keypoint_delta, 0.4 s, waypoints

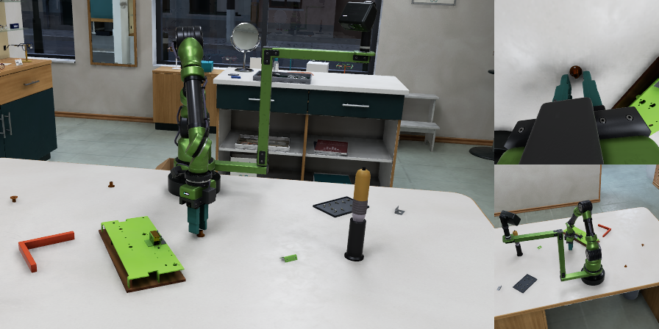R -107 588 1276, 0 100 0, -54 0 -84, 23. Camera 612, 1 31 95, 100 -4 0

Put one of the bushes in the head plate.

R500500500497500496502500504
